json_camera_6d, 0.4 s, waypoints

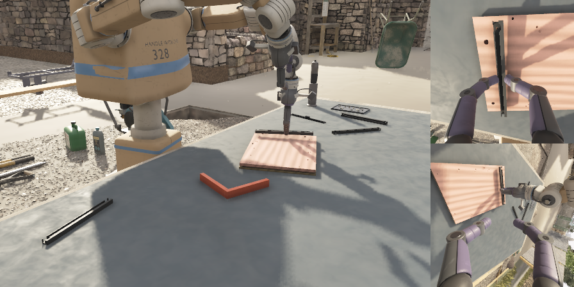R 194 -180 1052, 27 46 85, 26 -88 39, 40, tips 0 -28 146, 0 28 146. L 244 -46 1330, 0 94 33, -24 32 -92, 7, tips 0 11 145, 0 -13 146. Base. Camera 1196, 0 -95 -33
{"right": {"position": [0.194, -0.180, 1.052], "rotation": [-0.928, -0.117, 0.354, 0.261, -0.881, 0.394], "gripper": 0.040, "thumb": [0.000, -0.028, 0.146], "index": [0.000, 0.028, 0.146]}, "left": {"position": [0.244, -0.046, 1.330], "rotation": [0.971, 0.074, -0.226, -0.237, 0.321, -0.917], "gripper": 0.007, "thumb": [0.000, 0.011, 0.145], "index": [0.000, -0.013, 0.146]}, "base": [0.000, 0.000, 0.000]}

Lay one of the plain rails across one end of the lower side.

{"right": {"position": [0.194, -0.180, 1.052], "rotation": [-0.928, -0.117, 0.354, 0.262, -0.881, 0.394], "gripper": 0.039, "thumb": [0.000, -0.028, 0.146], "index": [0.000, 0.028, 0.146]}, "left": {"position": [0.245, -0.039, 1.333], "rotation": [0.968, 0.095, -0.232, -0.251, 0.326, -0.912], "gripper": 0.000, "thumb": [0.000, -0.017, 0.128], "index": [0.000, 0.031, 0.113]}, "base": [0.000, 0.000, 0.001]}
